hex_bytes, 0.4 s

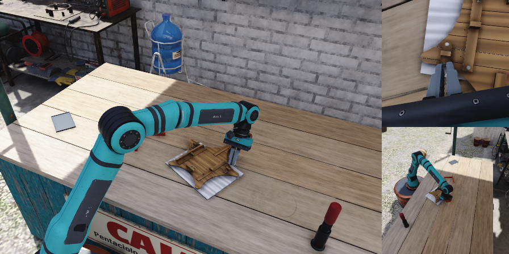R 197 926 968, -21 90 -37, -88 0 48, 6. Base. Camera 1732, 1 61 79, 100 -2 0

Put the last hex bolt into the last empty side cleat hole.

8007F2844800800800FFC800800800
